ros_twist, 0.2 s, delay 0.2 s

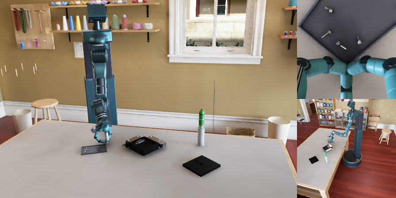R 499 -43 773, 0 0 -100, -98 -22 0, 1, tips 0 -9 136, 9 5 134, -7 4 136. Base. Camera 2071 -161 1548, -92 24 -30, 26 97 -3

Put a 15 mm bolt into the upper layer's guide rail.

twist: {linear: {x: 0.001, y: -0.006, z: 0.019}, angular: {x: 0.00, y: 0.00, z: 0.00}}
gripper: {position: 0.000}
thumb: {thumb_x: 0.000, thumb_y: 0.000, thumb_z: 0.000}
index: {index_x: 0.001, index_y: 0.005, index_z: 0.005}
middle: {middle_x: 0.000, middle_y: 0.000, middle_z: 0.000}
cmd_vel: {linear: {x: 0.000, y: 0.000}, angular: {z: 0.00}}
